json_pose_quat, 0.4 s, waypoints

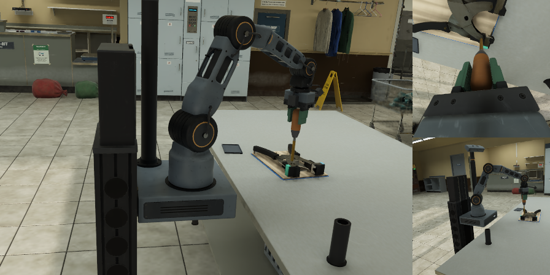R 474 188 216, 1 0 -100, 54 -84 0, 34. Base. Camera -151 -1150 567, 20 93 -29, 98 -20 5
{"arm": {"position": [0.474, 0.188, 0.216], "rotation": [0.000, 0.960, 0.281, 0.003], "gripper": 0.034}, "base": [0.000, 0.000, 0.000]}

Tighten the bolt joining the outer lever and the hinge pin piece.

{"arm": {"position": [0.482, 0.189, 0.217], "gripper": 0.024}}
